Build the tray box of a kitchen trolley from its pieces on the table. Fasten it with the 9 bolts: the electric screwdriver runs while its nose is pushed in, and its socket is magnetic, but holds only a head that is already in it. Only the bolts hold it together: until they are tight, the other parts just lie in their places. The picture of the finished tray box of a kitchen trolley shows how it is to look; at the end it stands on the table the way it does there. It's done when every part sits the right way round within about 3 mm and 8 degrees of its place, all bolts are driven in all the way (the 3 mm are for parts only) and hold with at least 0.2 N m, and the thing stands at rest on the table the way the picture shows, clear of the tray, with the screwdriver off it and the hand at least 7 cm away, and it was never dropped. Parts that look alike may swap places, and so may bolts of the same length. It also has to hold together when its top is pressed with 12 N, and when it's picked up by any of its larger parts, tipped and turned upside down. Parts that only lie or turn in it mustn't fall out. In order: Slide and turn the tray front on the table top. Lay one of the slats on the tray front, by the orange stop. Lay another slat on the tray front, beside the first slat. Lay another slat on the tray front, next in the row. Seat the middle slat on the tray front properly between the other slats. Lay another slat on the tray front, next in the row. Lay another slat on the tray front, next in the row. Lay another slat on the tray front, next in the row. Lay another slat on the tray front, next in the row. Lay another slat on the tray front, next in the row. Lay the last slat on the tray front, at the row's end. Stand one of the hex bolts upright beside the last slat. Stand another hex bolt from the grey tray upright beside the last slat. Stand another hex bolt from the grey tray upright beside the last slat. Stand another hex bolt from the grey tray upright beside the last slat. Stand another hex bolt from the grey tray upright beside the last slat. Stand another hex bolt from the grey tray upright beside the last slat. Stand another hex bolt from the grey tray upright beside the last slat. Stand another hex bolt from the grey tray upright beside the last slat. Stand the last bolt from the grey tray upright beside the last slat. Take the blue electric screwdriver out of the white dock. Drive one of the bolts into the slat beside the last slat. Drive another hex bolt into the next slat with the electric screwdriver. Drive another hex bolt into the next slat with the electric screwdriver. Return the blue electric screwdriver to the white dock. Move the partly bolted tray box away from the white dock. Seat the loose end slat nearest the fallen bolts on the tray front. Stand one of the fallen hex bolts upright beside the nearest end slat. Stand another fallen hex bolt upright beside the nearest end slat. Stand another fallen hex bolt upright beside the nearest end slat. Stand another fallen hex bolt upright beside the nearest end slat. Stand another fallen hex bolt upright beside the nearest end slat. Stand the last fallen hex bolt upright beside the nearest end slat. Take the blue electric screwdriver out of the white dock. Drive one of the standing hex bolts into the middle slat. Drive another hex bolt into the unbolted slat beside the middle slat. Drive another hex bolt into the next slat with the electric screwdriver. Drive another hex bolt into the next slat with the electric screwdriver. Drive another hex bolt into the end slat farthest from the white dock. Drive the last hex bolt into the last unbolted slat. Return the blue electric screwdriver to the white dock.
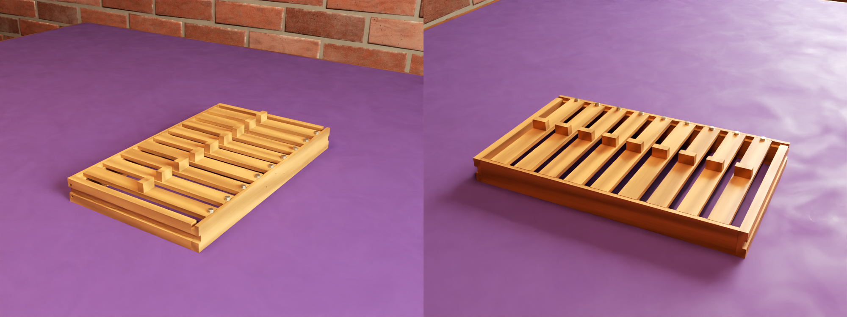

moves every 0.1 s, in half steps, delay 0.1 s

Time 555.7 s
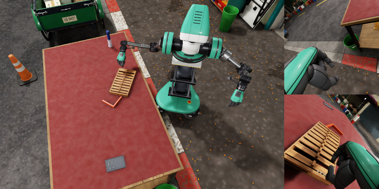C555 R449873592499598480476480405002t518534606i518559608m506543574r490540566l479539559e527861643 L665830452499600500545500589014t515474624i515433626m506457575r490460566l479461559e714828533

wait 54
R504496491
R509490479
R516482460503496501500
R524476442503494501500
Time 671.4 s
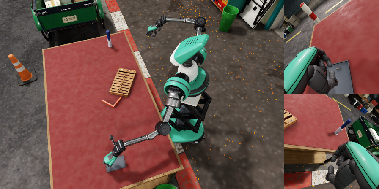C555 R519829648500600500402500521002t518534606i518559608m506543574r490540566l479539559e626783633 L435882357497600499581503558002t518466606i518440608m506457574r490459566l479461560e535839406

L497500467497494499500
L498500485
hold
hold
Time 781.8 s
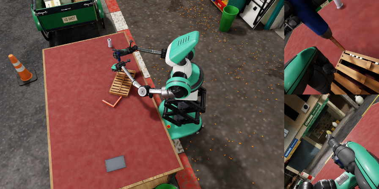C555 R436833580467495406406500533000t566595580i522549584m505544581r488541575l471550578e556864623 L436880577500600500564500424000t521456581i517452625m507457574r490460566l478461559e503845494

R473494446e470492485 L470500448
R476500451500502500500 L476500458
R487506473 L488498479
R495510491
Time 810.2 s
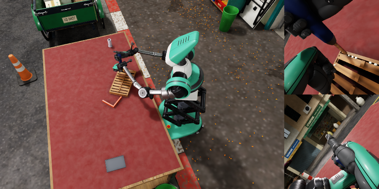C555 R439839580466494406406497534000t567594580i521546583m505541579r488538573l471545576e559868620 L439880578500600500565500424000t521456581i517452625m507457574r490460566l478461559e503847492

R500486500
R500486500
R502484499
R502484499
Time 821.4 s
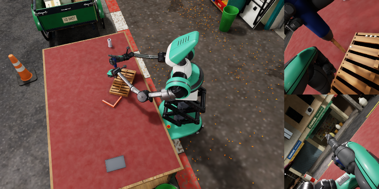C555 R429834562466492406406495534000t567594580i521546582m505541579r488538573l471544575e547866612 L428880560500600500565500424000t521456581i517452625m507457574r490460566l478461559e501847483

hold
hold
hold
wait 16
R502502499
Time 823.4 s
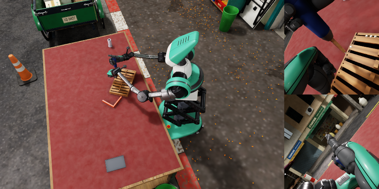C555 R429834562466492406406495534000t567594580i521546582m505541579r488538573l471544575e547866612 L428880560500600500565500424000t521456581i517452625m507457574r490460566l478461559e501847483

R503508498
R504512495
R502514496
R502512499
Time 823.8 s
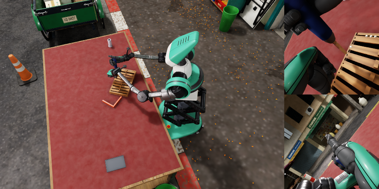C555 R429836561466492406406495534000t567594580i521546582m505541579r488538572l471544575e548867612 L428880560500600500565500424000t521456581i517452625m507457574r490460566l478461559e501847483

R502508499
hold
hold
R500500500
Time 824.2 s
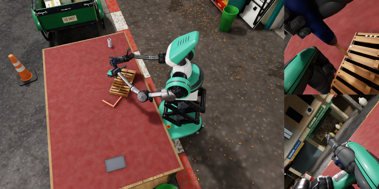C555 R429838561466492406406495534000t567594580i521546582m505541579r488538572l471544575e548868611 L428880560500600500565500424000t521456581i517452625m507457574r490460566l478461559e501847483

hold
hold
hold
hold
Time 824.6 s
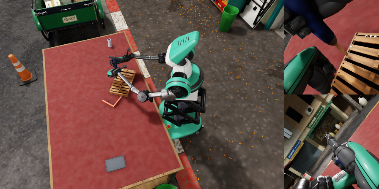C555 R429838561466492406406495534000t567594580i521546582m505541579r488538572l471544575e548867611 L428880560500600500565500424000t521456581i517452625m507457574r490460566l478461559e501847483

R500498500
R500494500
R497494502
R495494503
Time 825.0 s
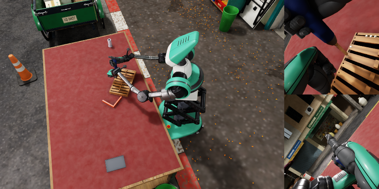C555 R429838561466492406406495534000t567594580i521546582m505541579r488538572l471544575e548867611 L428880560500600500565500424000t521456581i517452625m507457574r490460566l478461559e501847483

hold
hold
hold
R500498500
hold
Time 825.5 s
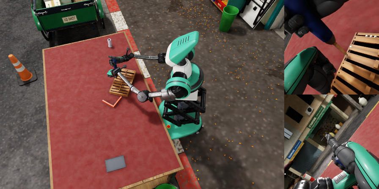C555 R428837562466492406406495534000t567594580i521546582m505541579r488538572l471544575e548867610 L428880560500600500565500424000t521456581i517452625m507457574r490460566l478461559e501847483

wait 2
R502500499
R502504499
hold
R500500500
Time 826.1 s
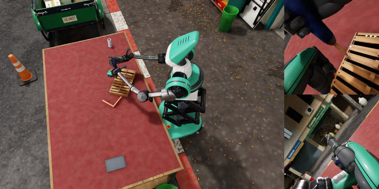C555 R428838562466492406406495534000t567594580i521546582m505541579r488538572l471544575e548867610 L428880560500600500565500424000t521456581i517452625m507457574r490460566l478461559e501847483

hold
hold
hold
hold
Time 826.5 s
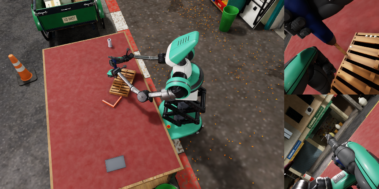C555 R428838562466492406406495534000t567594580i521546582m505541579r488538572l471544575e548867610 L428880560500600500565500424000t521456581i517452625m507457574r490460566l478461559e501847483

hold
hold
hold
R502500499
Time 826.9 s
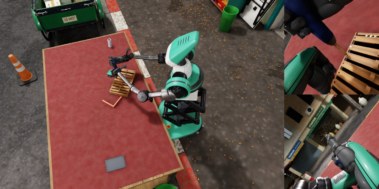C555 R428838562466492406406495534000t567594580i521546582m505541579r488538572l471544575e548867610 L428880560500600500565500424000t521456581i517452625m507457574r490460566l478461559e501847483

R500502500
R500502500
hold
hold
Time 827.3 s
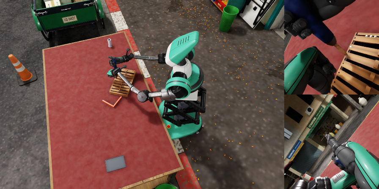C555 R428839562466492406406495534000t567594580i521546582m505541579r488538572l471544575e548868610 L428880560500600500565500424000t521456581i517452625m507457574r490460566l478461559e501847483

hold
hold
hold
hold
R503500501
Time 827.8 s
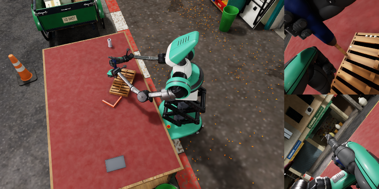C555 R428839562466492406406495534000t567594580i521546582m505541579r488538572l471544575e548868610 L428880560500600500565500424000t521456581i517452625m507457574r490460566l478461559e501847483

R503504501
R503504501
hold
hold
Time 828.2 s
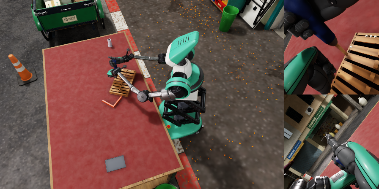C555 R428839562466492406406495534000t567594580i521546582m505541579r488538572l471544575e548868610 L428880560500600500565500424000t521456581i517452625m507457574r490460566l478461559e501847483

hold
hold
hold
hold
R499502498
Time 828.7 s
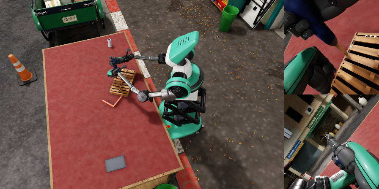C555 R428840562466492406406495534000t567594580i521546582m505541579r488538572l471544575e548868610 L428880560500600500565500424000t521456581i517452625m507457574r490460566l478461559e501847483

R499504498
R499506498
R499506498
hold
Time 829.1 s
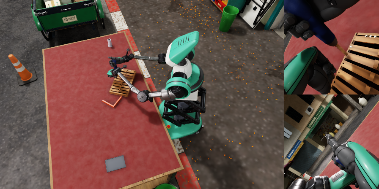C555 R428840562466492406406494534000t567594580i521546582m505541579r488538572l471544575e548868609 L428880560500600500565500424000t521456581i517452625m507457574r490460566l478461559e501847483

R499506498
hold
hold
R500506500r500501496
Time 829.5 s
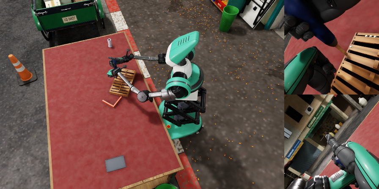C555 R428840561466493406406494534000t567594580i521546582m505541579r488538572l471544575e548868609 L428880560500600500565500424000t521456581i517452625m507457574r490460566l478461559e501847483

hold
hold
R500508500
hold
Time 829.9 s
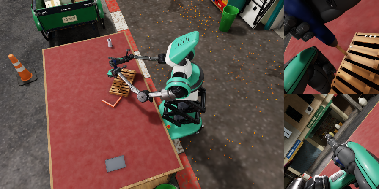C555 R428840561466493406406494534000t567594580i521546582m505541579r488537572l471544575e548868609 L428880560500600500565500424000t521456581i517452625m507457574r490460566l478461559e501847483

hold
hold
hold
R499506498
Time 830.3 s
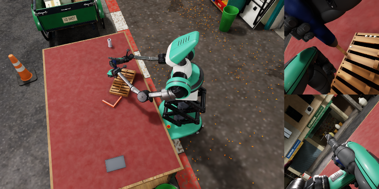C555 R428841561466493406406494534000t567594580i521546582m505541579r488537572l471544575e548868609 L428880560500600500565500424000t521456581i517452625m507457574r490460566l478461559e501847483

hold
R500508500
hold
hold
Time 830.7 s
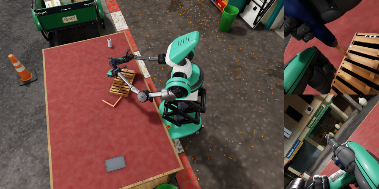C555 R428841561466493406406494534000t567594580i521546582m505541579r488537572l471544575e548868609 L428880560500600500565500424000t521456581i517452625m507457574r490460566l478461559e501847483

hold
hold
hold
hold
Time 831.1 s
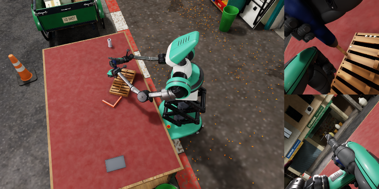C555 R428841561466493406406494534000t567594580i521546582m505541579r488537572l471544575e548868609 L428880560500600500565500424000t521456581i517452625m507457574r490460566l478461559e501847483

hold
Re502526443
hold
hold
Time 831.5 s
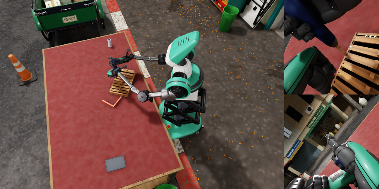C555 R428841561467493406406494534000t567594580i521546582m505541579r488537572l471544575e548870605 L428880560500600500565500424000t521456581i517452625m507457574r490460566l478461559e501847483

R500506500
R500508500
hold
hold
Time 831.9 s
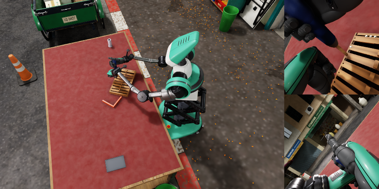C555 R428841561466493406406494534000t567594580i521546582m505541579r488537572l471544575e548871603 L428880560500600500565500424000t521456581i517452625m507457574r490460566l478461559e501847483

R500510500
hold
hold
hold
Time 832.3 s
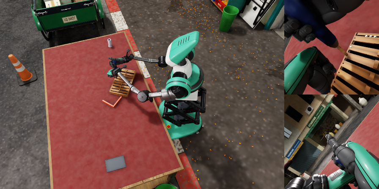C555 R428841561466493406406494534000t567594580i521546582m505541579r488537572l471544575e548871602 L428880560500600500565500424000t521456581i517452625m507457574r490460566l478461559e501847483

hold
hold
R500510500
hold
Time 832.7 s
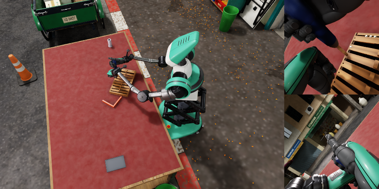C555 R428841561466493406406494534000t567594580i521546582m505541579r488537572l471544575e548871602 L428880560500600500565500424000t521456581i517452625m507457574r490460566l478461559e501847483

hold
hold
hold
hold
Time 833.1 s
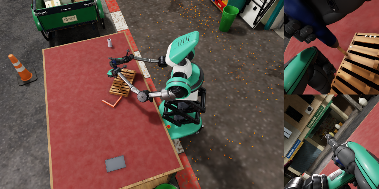C555 R428842561466493406406494534000t567594580i521546582m505541579r488537572l471544575e548871602 L428880560500600500565500424000t521456581i517452625m507457574r490460566l478461559e501847483

hold
R498510501r500501496
Ri501500495m501501494r500501496
hold
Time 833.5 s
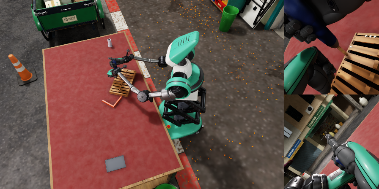C555 R428842561467493406406494534000t567594580i521546582m505540579r488537572l471544575e548871602 L428880560500600500565500424000t521456581i517452625m507457574r490460566l478461559e501847483

R499508498
hold
R500508500
hold
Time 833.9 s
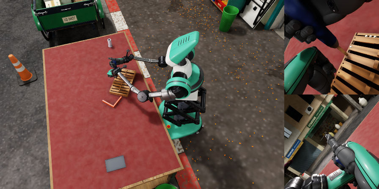C555 R428842561466493406406494534000t567594580i522546582m505540579r489537572l471544575e548871602 L428880560500600500565500424000t521456581i517452625m507457574r490460566l478461559e501847483

hold
hold
hold
hold
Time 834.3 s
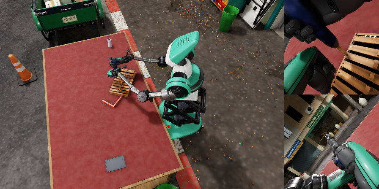C555 R428842561466493406406494534000t567594580i522546582m505540579r489537572l471544575e548871602 L428880560500600500565500424000t521456581i517452625m507457574r490460566l478461559e501847483

Re502514455
hold
hold
hold
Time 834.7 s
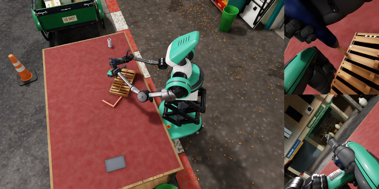C555 R428842561466493406406494534000t567594580i522546582m505540579r489537572l471544575e548872597 L428880560500600500565500424000t521456581i517452625m507457574r490460566l478461559e501847483

R498508501e502500503
R498504501e502498511 L500500500
R499502503e503498512
R497500506495500499500e501496513
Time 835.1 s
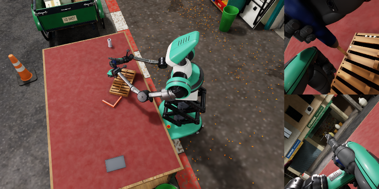C555 R428842561466493406406494534000t567594580i522546582m505540579r489537572l471544575e548872599 L428880560500600500565500424000t521456581i517452625m507457574r490460566l478461559e501847483

R491498517492500498500
R485498527484500493500e493488516
R480498537476500486500l500499498
R475502545469500483500m500501494e488486516
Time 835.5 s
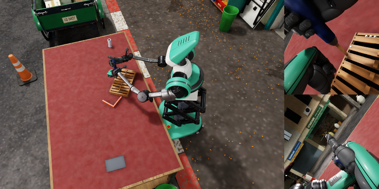C555 R426840565466487407406501534000t567594580i522546582m505540578r489537572l471544575e547870602 L428880560500600500565500424000t521456581i517452625m507457574r490460566l478461559e501847483

R472504548468500481500
R474506547469500483500
R478504543469502483500
R482498533476502486500
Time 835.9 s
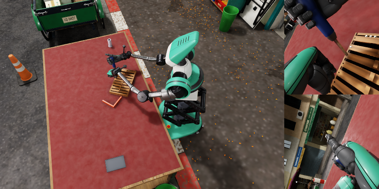C555 R420840575464472411407520532000t567594580i522546582m505540578r489537571l471543574e543867604 L428880560500600500565500424000t521456581i517452625m507457574r490460566l478461559e501847483

R489490520m500501494
R496480509
R505474504r500501496
R517474502504500502500 L505498504
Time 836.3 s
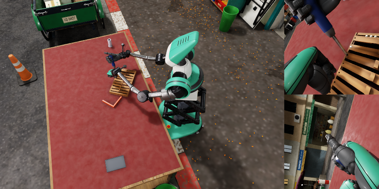C555 R418838579462467414408526531000t567594580i522546582m505540578r489537571l471543574e542865605 L428880560500600500565500424000t521456581i517452625m507457574r490460566l478461559e501847483

R531478501513500506500 L511498512
R545482502520500511500e532510532 L523500528
R559484503526500517500 L538500545
R566486503529500518500 L546500556
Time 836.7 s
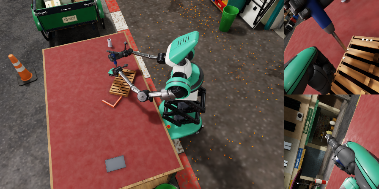C555 R427833579464475410407514534000t567594580i522546582m505540578r489537571l471543574e549867611 L432880566500600500565500424000t521456581i517452625m507457574r490460566l478461559e502848485

R568490502532500519500 L550500559
R560494500528498516500 L542500549499500498500
R547498501521498513500 L530500536
R531502501514498508500 L516500521
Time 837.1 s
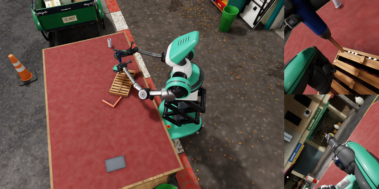C555 R439833580466488407406498535000t567594580i522546582m505540578r489537571l471543574e557870616 L441880576501600500565499424000t521456581i517452625m507457574r490460566l478461559e504849490

R516506500
R506504499
L500498500
hold
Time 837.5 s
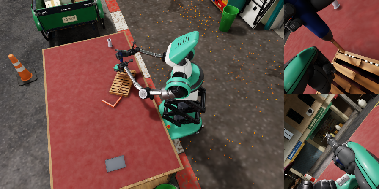C555 R442834580466491406406494534000t567594580i522546582m505540578r489537571l471543574e560871617 L442880578501600500565499424000t521456581i517452625m507457574r490460566l478461559e504849492

hold
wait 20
R500502500
R498512501
R497518499
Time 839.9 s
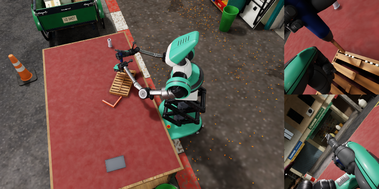C555 R442835580467491406406494534000t567594580i522546582m505540578r489537571l471543574e560871617 L442880578501600500565499424000t521456581i517452625m507457574r490460566l478461559e504849492

R499520498
R500516500
R500510500
R500506500
